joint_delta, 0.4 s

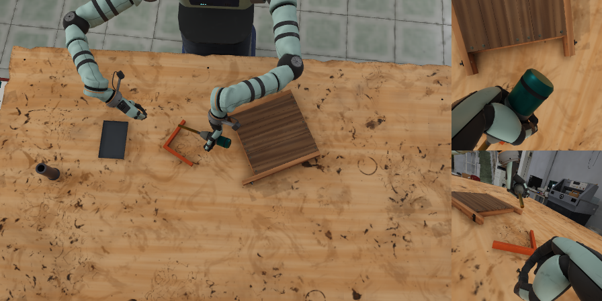R joints 61 77 -29 97 132 -70 16, 584 -238 72, -22 42 -88, 80 59 8, 0, tips 15 32 91, 16 42 91, 5 36 58. L joints 104 36 -52 75 -143 97 0, 729 7 146, 81 -45 -37, 33 -17 93, 0, tips 13 -36 102, 19 -42 104, 4 -35 99. Torso joints 83. Base. Camera 1075 80 1466, -25 -1 -97, -5 100 1

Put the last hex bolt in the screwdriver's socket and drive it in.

R506531466568364633707501t500501499i500499500 L501500500499501502499501t498482492i498507497m498513488 B500500500
